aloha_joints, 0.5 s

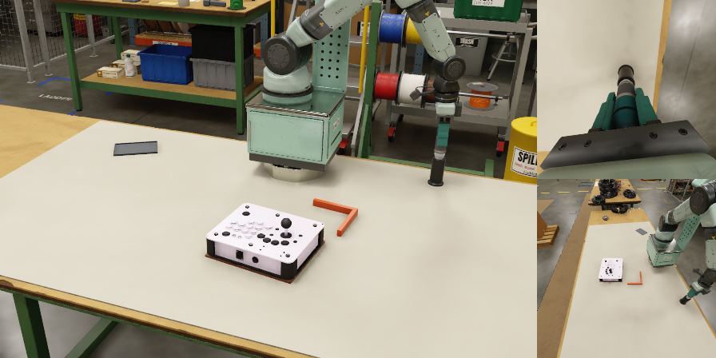R joints -81 43 21 109 -29 30 24, -58 439 146, -1 5 -100, -99 -13 0, 33. Camera 1645 509 829, -84 -31 -45, -34 94 0
[-1.413, 0.751, 0.367, 1.905, -0.512, 0.525, 0.422, 0.35]

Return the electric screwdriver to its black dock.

[-1.414, 0.753, 0.365, 1.903, -0.512, 0.524, 0.422, 0.60]
